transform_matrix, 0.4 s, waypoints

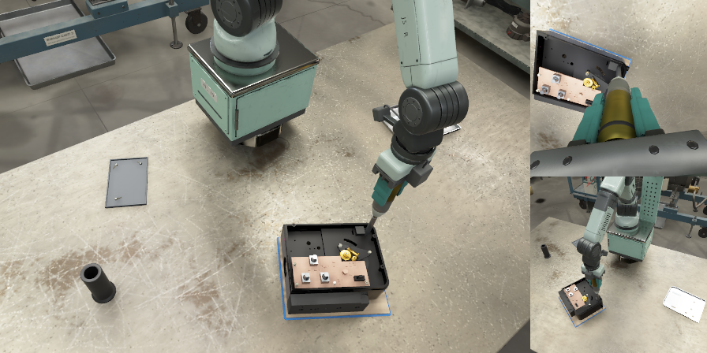R 468 -6 220, 2 2 -100, 0 100 2, 34. Camera 662 -489 829, -46 40 -80, 57 82 8
matrix: -1.000 0.003 0.016 0.468 0.003 1.000 0.024 -0.006 -0.016 0.024 -1.000 0.220; gripper: 0.034

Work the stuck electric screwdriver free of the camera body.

matrix: -1.000 0.004 -0.009 0.472 0.003 0.999 0.042 -0.009 0.009 0.042 -0.999 0.223; gripper: 0.024
